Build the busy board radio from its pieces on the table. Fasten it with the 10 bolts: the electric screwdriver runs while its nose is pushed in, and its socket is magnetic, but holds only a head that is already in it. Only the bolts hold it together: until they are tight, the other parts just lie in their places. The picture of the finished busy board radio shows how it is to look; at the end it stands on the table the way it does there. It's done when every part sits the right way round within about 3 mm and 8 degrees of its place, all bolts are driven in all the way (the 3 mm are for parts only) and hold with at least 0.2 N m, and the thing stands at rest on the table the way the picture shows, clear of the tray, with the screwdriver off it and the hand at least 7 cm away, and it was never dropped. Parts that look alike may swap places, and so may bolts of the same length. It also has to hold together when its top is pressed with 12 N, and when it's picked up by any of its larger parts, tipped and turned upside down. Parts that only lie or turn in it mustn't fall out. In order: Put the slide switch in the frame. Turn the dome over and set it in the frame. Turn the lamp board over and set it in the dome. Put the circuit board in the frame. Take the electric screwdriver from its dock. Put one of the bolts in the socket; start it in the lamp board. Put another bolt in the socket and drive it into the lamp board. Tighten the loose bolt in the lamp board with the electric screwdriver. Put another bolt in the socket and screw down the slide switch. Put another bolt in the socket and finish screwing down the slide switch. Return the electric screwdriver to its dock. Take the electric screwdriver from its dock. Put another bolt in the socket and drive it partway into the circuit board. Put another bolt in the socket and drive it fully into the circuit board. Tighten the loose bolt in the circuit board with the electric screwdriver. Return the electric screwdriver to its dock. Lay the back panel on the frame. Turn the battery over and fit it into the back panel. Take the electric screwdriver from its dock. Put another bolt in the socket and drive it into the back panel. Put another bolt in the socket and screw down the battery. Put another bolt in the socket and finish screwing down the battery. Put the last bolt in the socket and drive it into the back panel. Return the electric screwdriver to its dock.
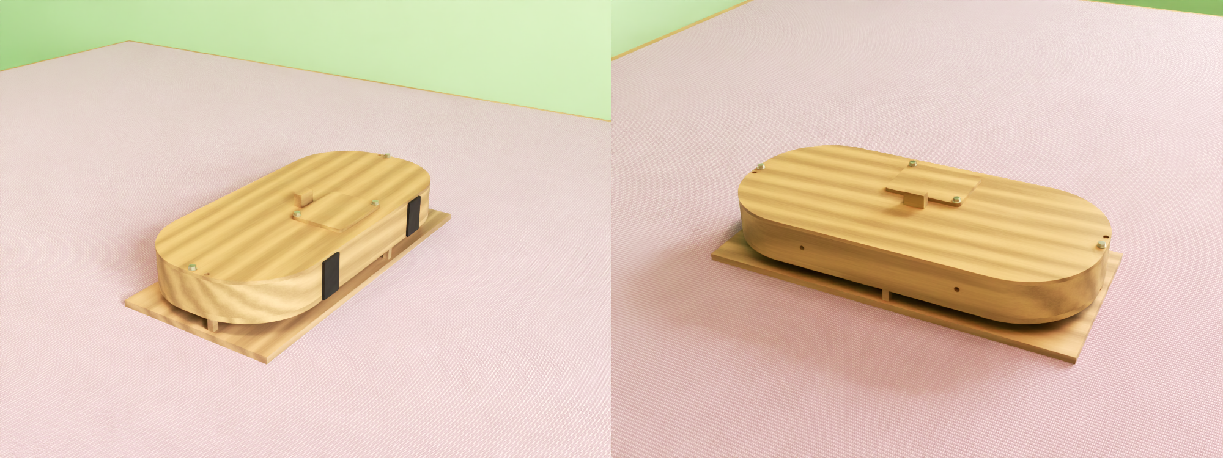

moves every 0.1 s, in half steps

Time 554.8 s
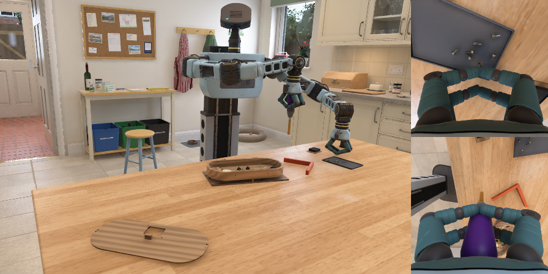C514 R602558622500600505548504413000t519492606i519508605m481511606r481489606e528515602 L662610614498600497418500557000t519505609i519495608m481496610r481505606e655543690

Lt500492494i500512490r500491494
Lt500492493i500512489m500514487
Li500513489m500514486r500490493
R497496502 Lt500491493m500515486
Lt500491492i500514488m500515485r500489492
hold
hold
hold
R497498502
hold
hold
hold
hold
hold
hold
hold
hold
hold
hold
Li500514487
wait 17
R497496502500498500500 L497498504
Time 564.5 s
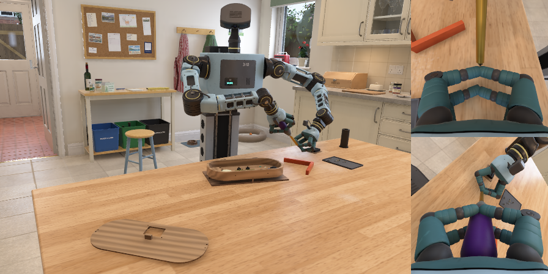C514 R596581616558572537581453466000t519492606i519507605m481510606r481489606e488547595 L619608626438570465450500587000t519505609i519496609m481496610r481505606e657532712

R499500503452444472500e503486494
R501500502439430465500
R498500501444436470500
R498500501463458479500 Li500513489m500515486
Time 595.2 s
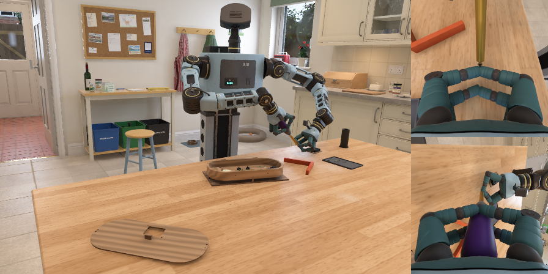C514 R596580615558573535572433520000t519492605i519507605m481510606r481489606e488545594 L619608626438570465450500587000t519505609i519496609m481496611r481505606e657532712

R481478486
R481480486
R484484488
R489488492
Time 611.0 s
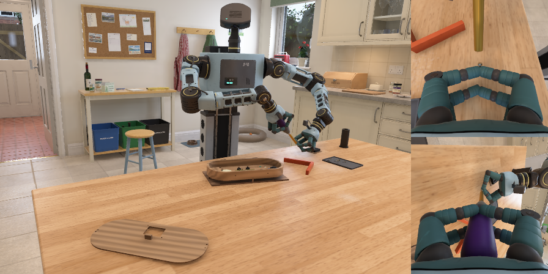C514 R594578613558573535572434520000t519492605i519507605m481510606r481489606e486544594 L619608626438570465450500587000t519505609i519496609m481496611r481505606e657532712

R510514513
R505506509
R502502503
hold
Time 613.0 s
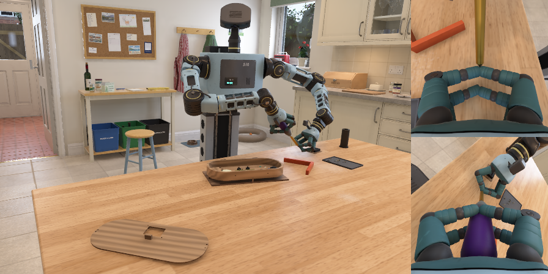C514 R597581616558573538581454465000t519492605i519507605m481510606r481489606e489547595 L619608626438570465450500587000t519505609i519496609m481496611r481505606e657532712

R497498499452448472500e501488493
R497498499439432465500
R497498502442434466500
R497498502462456478500
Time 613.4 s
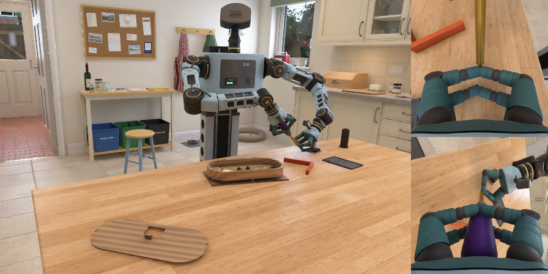C514 R596581615558574535576436508000t519492605i519507605m481510606r481489606e489545594 L619608626438570465450500587000t519505609i519496609m481496611r481505606e657532712

Lt500492493i500512489m500514487r500490493
R497496499 Lt500491493i500513489m500514486
Lt500491492i500513488m500515485r500489492
Li500514488
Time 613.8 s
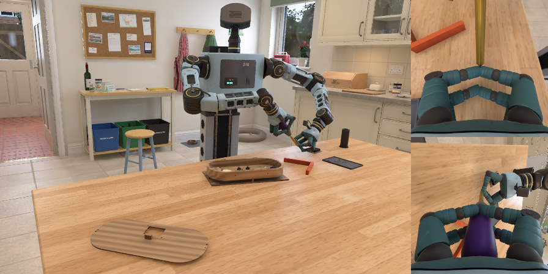C514 R596582615558574535572434520000t519492605i519507605m481511606r481489606e488545594 L619608626438570465450500587000t519505609i519496609m481496611r481505606e657532712

Li500514487
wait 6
Lt500492493i500513489m500514486r500490493
Lt500497496i500505494m500506492r500496497
R496496500 Lt500505499i500496499m500496497r500504502
Lt500508500i500491500m500492498r500508503
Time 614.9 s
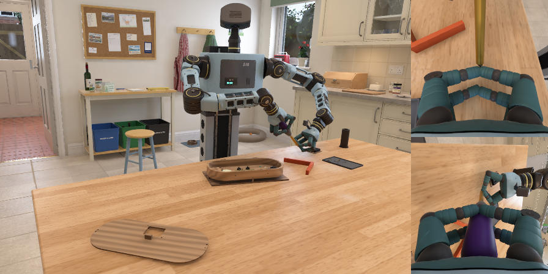C514 R596581615558574535572434520000t519492605i519507605m481511606r481489606e488545594 L619608626438570465450500587000t519505608i519496608m481494610r481505606e657532712

Lt500509501i500490501m500493499
Lt500505501i500493501
Li500497501
hold
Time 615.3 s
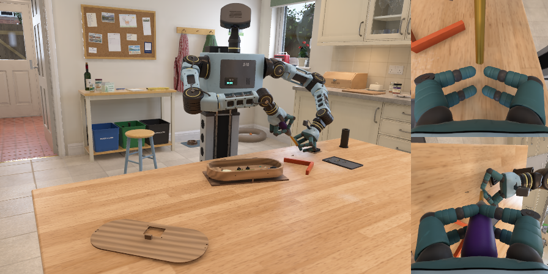C514 R596581615558574535572434520000t519492605i519507605m481511606r481489606e488545594 L619608626438570465450500587010t519513609i519487609m481488609r481512609e657532712

R494494501
R487488498
R483482494
R481478490
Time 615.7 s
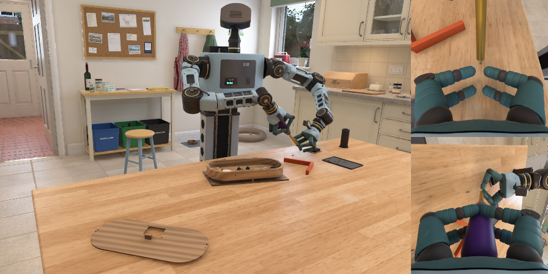C514 R595580614558574535572434520000t519492605i519507605m481511606r481489606e487544594 L619608626438570465450500587011t519513609i519487609m481487609r481513609e657532712

R483480494
R489486497
hold
hold
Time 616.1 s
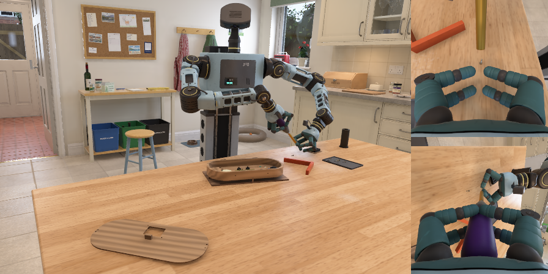C514 R593578613558574535572434520000t519492605i519507605m481511606r481489606e485544593 L619608626438570465450500587011t519513609i519487609m481487609r481513609e657532712

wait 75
R496498500 L498500501499502498500i500501500m500501500r500499500
R485496497 L497500502495506496500t500498499i500504498m500504498r500497498
R470494492 L494498501490514490500t500496498i500507496m500506496r500494496
R446492482 L491498500481528479500t500499500i500501500m500499500r500500501
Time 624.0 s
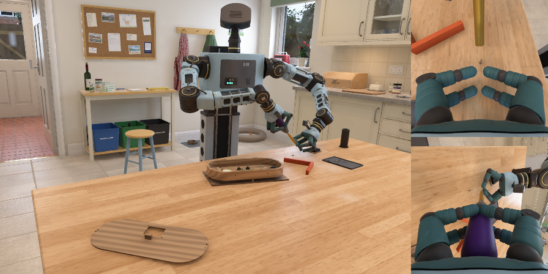C514 R592578613558574535572434520000t519492605i519507604m481511606r481489606e484543593 L618608626439571465453503588006t519512608i519490608m481490608r481510608e657532712

R424492474 L488498500472544467500i500498501m500498501r500502501
R400488465 L485498497465560458500r500503502
R381484456500498500500e390478509 L484498495459572452500i500498501
R373480454 L483498494458580450500
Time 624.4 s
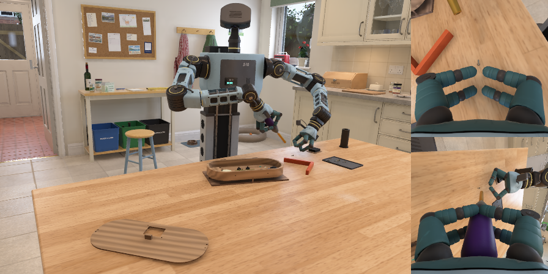C514 R577576607559573534572433520000t519492605i519507604m481510606r481489606e469542594 L617608626445578469486528595008t519512609i519488609m481488609r481512609e657533711

R375480458 L483500494458584450500
R386482465 L483500494461586451500
R405486473 L483502494465588453500
R427488481 L483502494467590454500
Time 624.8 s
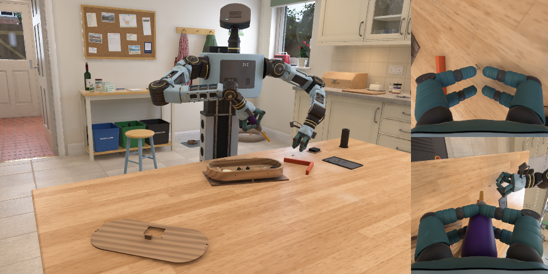C514 R557573600559573534572433520000t519492605i519507604m481510606r481489606e451537598 L614609624455586476543545578008t519512609i519488609m481488609r481512609e656537709

R452490488 L480502493470592455500
R474494494 L480500493474594457500
R489496497 L481500495476596458500
L484500495480598461500
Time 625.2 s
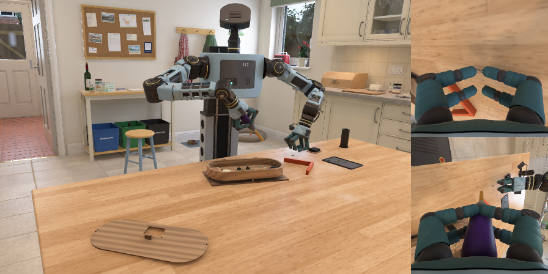C514 R551572598558573535572433520000t519492605i519507604m481510606r481489606e446535601 L611609623467593483587537533008t519512609i519488609m481488609r481512609e655542703

L485502497483598461500
L484500495487600464500
L482500496490600466500
L482502496493602467500
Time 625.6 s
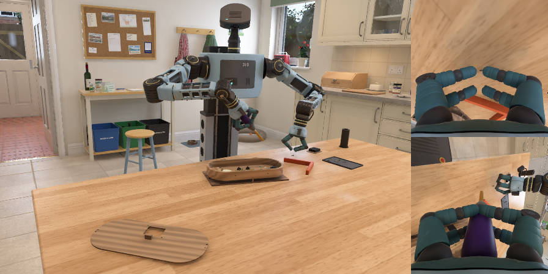C514 R551572598558574535572434520000t519492605i519507604m481510606r481489606e446535601 L608610622480597490595517474008t519512609i519488609m481488609r481512609e653547696

L482502496497602470500
L484502495499604473500
L485502494501600474500
L485504494503590477500
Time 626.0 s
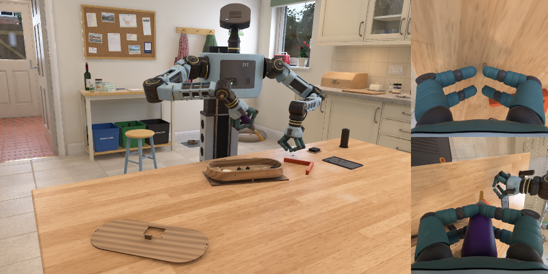C514 R551572598558574535572434520000t519492605i519507604m481510606r481489606e446535601 L606610622493600498564503423008t519512609i519488609m481488609r481512609e651550688

L486504496505576481500
L489502497506556485500
L493500499504538491500
L496500500503520496500
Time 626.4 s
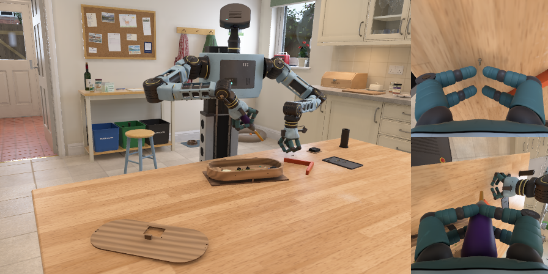C514 R551572598558574535572434520000t519492605i519507604m481510606r481489606e446535601 L604611621502600502531501405008t519512609i519488609m481488609r481512609e649551681

hold
hold
L499498503
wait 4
L501502502
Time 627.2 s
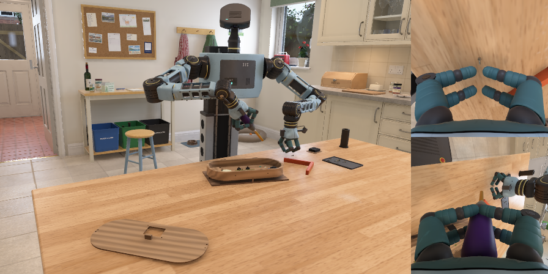C514 R551572598558574535572434520000t519492605i519507604m481510606r481489606e446535601 L604611621503600502527501404008t519512609i519488609m481488609r481512609e649551681

L501510502
L502518503
L500526504497498499500
L500526504
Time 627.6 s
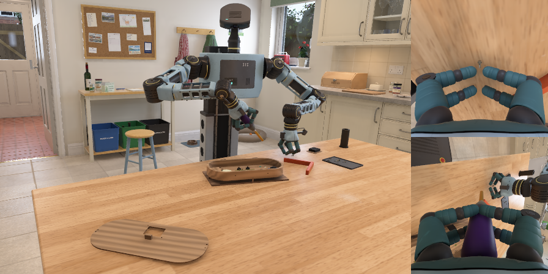C514 R551572598558574535572434520000t519492605i519507604m481510606r481489606e446535601 L604614621503600502527501404008t519512609i519488609m481488609r481512609e649552681

L499526503
L499520503
L499516503
L501514502
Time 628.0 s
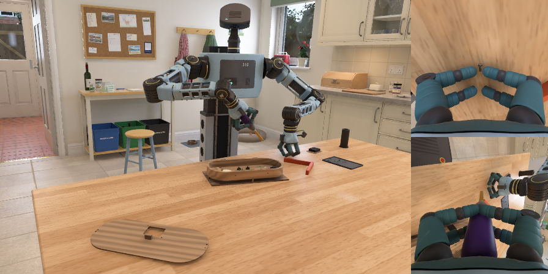C514 R550572598558574535572434520000t519492605i519507604m481510606r481489606e446535601 L604617621503600501528500404007t519512608i519488608m481489608r481511608e649552682

Lt500500501m500499502r500501502
Lt500496501i500504501m500503502r500497502
hold
L499512503502500499500t500496501r500497502
